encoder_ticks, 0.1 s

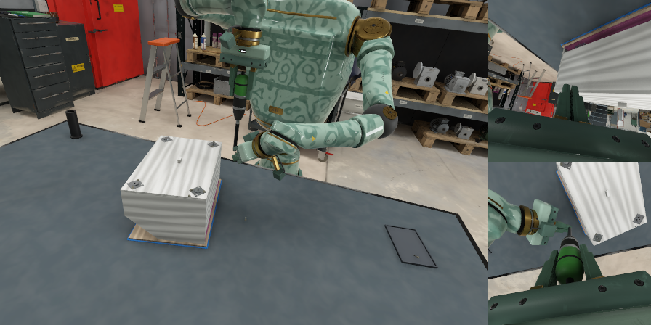R joints 104 4 -90 78 137 -115 97, 465 28 370, -1 -2 -100, 26 -97 2, 35. L joints 54 26 -61 76 128 -87 -52, 458 33 177, -27 -72 -64, 94 -35 0, 2. Torso joints 392. Base. Camera 1068 385 574, -76 -41 -51, -52 85 10
3226,2097,1026,2933,3610,735,3153,35,2667,2343,1351,2912,3504,1061,1455,2,392,0,0,2048

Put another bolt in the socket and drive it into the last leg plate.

3225,2099,1027,2937,3607,738,3155,25,2666,2344,1351,2913,3504,1061,1455,0,392,0,0,2048
